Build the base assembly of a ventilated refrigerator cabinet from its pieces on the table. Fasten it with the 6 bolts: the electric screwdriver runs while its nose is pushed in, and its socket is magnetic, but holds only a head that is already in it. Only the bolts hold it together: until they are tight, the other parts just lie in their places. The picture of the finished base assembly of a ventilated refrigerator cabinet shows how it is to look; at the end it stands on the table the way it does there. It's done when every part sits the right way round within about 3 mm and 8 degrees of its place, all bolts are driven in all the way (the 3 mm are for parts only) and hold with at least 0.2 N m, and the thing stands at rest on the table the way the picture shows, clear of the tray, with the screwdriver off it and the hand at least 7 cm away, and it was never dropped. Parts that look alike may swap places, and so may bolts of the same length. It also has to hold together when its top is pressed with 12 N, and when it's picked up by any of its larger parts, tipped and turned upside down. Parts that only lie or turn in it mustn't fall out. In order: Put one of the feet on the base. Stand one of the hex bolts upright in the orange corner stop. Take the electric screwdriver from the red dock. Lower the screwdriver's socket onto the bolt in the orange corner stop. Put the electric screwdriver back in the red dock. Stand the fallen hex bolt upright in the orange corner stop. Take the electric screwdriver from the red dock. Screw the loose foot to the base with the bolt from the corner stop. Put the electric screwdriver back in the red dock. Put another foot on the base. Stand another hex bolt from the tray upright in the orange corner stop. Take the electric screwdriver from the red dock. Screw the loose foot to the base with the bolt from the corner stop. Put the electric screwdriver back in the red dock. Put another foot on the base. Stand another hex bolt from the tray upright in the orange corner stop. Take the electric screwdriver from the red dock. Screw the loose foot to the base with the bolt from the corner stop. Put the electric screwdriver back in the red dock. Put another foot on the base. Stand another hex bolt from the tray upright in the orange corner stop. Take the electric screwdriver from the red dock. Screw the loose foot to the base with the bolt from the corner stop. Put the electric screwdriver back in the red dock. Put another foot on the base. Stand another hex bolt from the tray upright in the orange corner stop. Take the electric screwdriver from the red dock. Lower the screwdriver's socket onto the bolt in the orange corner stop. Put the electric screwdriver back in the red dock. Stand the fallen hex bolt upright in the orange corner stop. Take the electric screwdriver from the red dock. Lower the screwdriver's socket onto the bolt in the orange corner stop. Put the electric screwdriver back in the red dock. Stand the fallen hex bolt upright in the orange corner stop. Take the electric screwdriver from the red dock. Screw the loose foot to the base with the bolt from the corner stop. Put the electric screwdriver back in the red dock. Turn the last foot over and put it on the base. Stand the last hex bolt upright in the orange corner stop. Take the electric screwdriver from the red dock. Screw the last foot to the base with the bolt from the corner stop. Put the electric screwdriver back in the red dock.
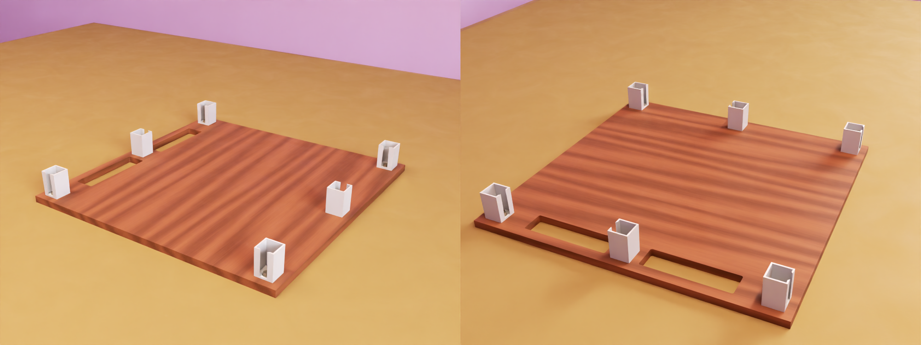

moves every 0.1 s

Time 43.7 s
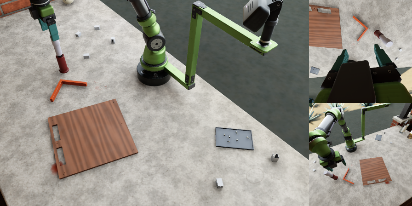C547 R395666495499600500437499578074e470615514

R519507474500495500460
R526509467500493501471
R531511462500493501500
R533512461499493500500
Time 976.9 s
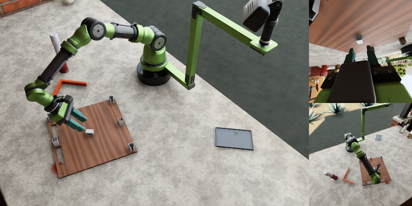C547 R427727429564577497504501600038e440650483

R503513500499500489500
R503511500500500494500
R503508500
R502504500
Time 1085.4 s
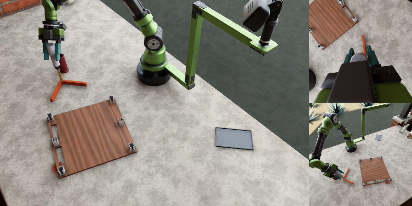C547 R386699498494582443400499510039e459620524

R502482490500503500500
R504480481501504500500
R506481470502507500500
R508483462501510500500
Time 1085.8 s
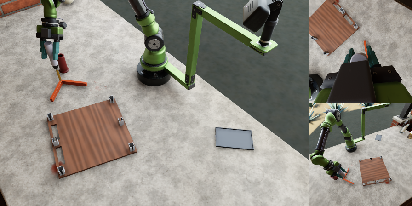C547 R388691488489583445402499519039e466616521

R510484455501511500500
R510485451501512500500
R510488449501512500500
R510490449501513500500
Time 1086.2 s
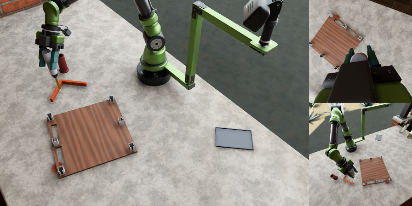C547 R392685467479584449407498536039e475613516

R510490449500513500500
R510491449500513500500
R510492450500513500500
R510493450500513500500
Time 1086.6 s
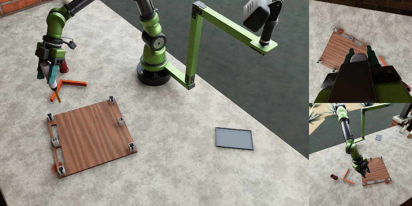C547 R397682444470584455415498553039e478613511

R509495449499513500500
R508497449499513500500
R508499449499513500500
R508500449499513500500
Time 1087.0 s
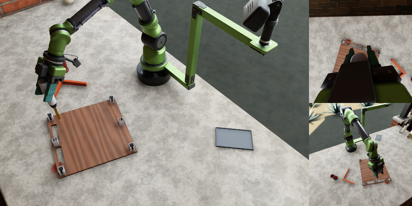C547 R401681422461583460427499568039e476616500

R508502449499513501500
R508503449499512501500e501518458
R508504449499512500500
R507506450499512500500
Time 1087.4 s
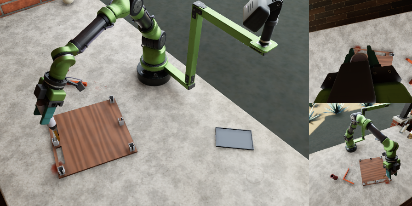C547 R404683399455583468441499581039e476624482

R506508454499512501500
R506510458498510502500
R505512468498507501500
R503512479499505501500
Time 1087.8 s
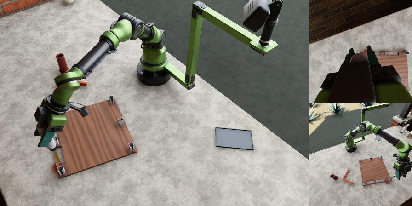C547 R406688383449582473452500588039e476637466

R500510489
R500508496500501500500
hold
R500501500
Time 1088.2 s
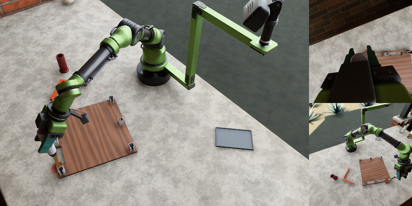C547 R406691381448582474454500589039e476641463

hold
hold
hold
hold
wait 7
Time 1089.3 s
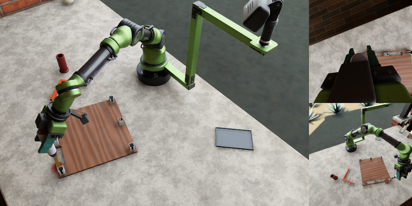C547 R406691381449582474454500589039e476641463

hold
hold
hold
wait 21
R501500500
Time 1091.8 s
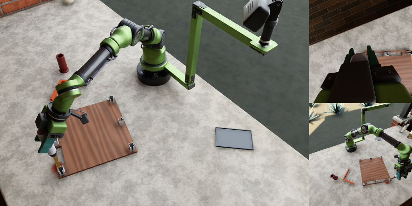C547 R406691381449582474454500589039e476641463

R501502500
R501505500
R501508500
R501510500
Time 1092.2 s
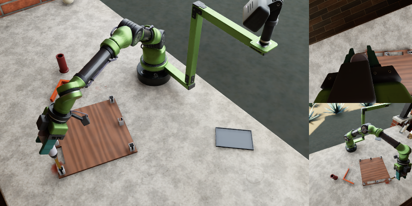C547 R407694381448582474454500589039e476641463

R501511500
R500512500
R500511500
R500509500
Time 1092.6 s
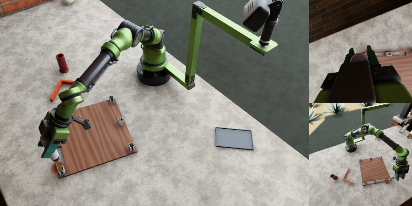C547 R407699381448582474454500589039e476642462

R501506500
R500504500
R500503500
R500503500
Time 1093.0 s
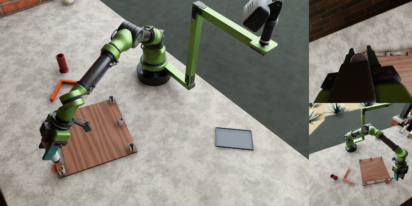C547 R407701381449582474454500589039e476643462

R500503500
R500502501
hold
R500500500
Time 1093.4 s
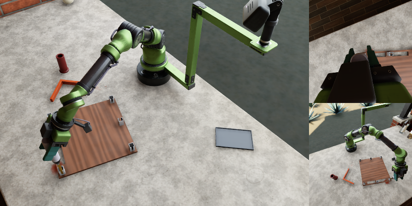C547 R407703381449582474454500589039e476643462

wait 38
R500501500
R500502500
R500503500
R500505500
R500505500
R500505500
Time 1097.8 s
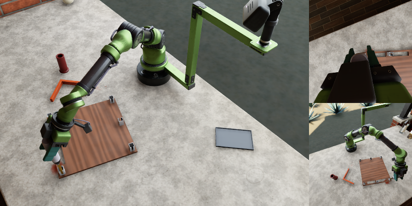C547 R407703381449582474454500589039e476643461

hold
hold
hold
R500505500
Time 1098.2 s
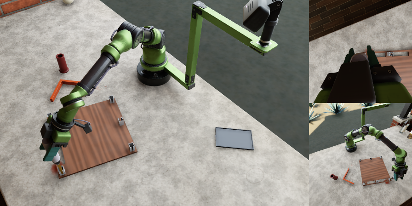C547 R407703381449582474454500589039e476643461

hold
hold
hold
R500505500
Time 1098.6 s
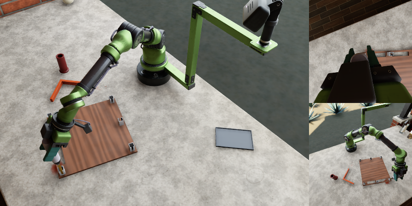C547 R407703381449582474454500589039e476643461

hold
hold
hold
R500505500
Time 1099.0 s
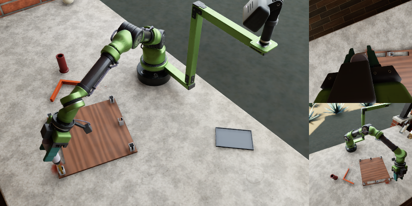C547 R407704381449582474454500589039e476643461

hold
hold
hold
R500505500
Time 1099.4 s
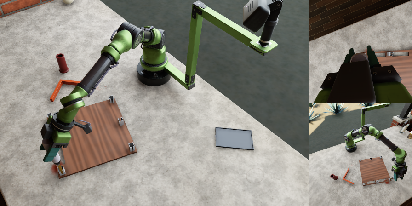C547 R407704381449582474454500589039e476643461

hold
R500505500
hold
hold
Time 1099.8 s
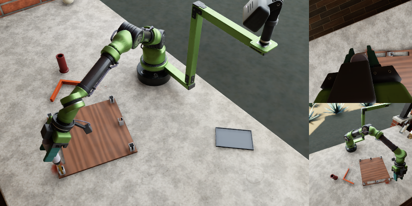C547 R407704381449582474454500589039e476643461

hold
hold
hold
hold
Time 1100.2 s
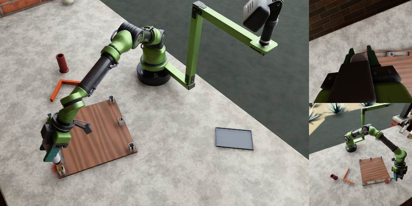C547 R407704381449582474454499589039e476643461

hold
hold
hold
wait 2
R500503500
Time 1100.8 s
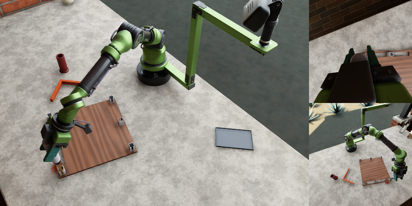C547 R407704381449582474454500589039e476643461

R500501500
R499500501499500499500
R498500503497500498500
R495500506495501496500
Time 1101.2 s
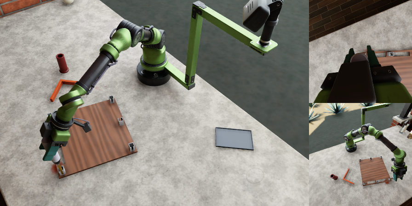C547 R406703382450582471454503589039e475642462

R493501508494501494500
R492501508493500493500
R491501508493500493500
R491502508493500493500
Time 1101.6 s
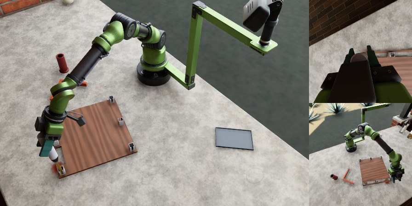C547 R402704386459583463455517588039e470638468

R492502508493500493500
R493502507494500494500
R494502506495501496500
R495501505496501496500
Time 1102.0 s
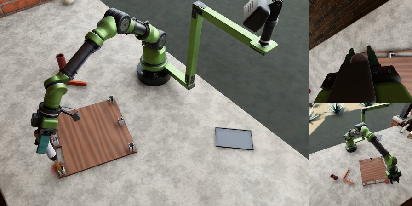C547 R400705389466583456457528586039e465636473

R496501504497500497500
R497500503497500498500
R498500502
hold
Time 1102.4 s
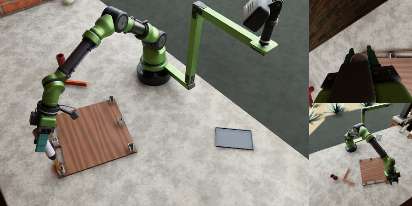C547 R399706389468583454458531585039e463636475

R499499501
hold
hold
R500498501
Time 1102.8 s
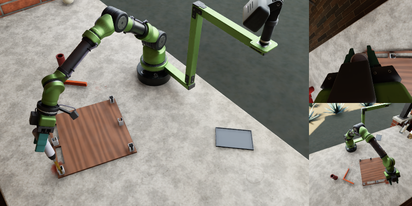C547 R398706390467582454458531585039e463636475

R500497501
R500496501
R501495500501500500500
R501496499
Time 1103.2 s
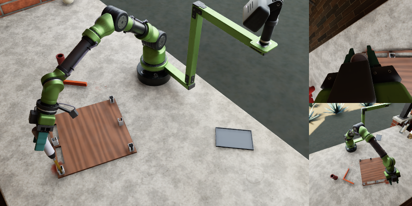C547 R398704390468583454458531585039e463635475

hold
R500499500
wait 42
R500498501
R499496501
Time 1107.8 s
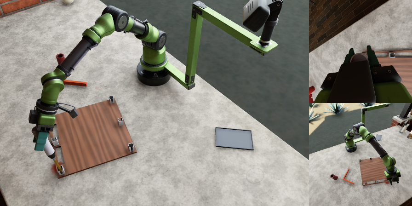C547 R398704390468583454458531585039e463635475

R498491502
R497487503
R496483505
R495480509500501500500
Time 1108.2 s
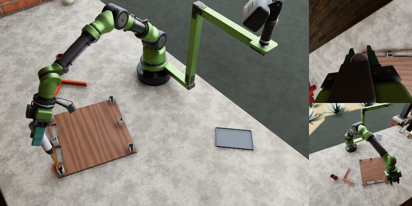C547 R397698392467583454458531585039e463634477

R494479516501502499500
R494481526502504498500
R494484535503507498500
R494486543505509498500
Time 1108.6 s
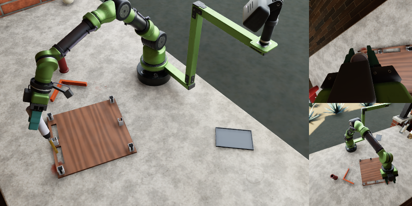C547 R394690404466585460465528589039e465629482

R493487548505510498500
R493488550505511498500
R493489552505511498500
R494489552505511499500
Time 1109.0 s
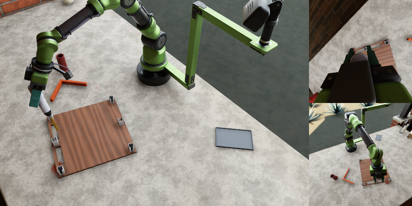C547 R391685426462588472481522596039e470621491

R494490553505511499500
R494490553505511499500
R493490553505511500500
R493491552505511500500
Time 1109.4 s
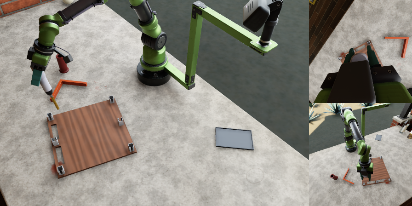C547 R388681449459590485497515599039e475617499

R493493552505511500500
R494493553505512500500
R493493553504512501500
R493494553504511502500
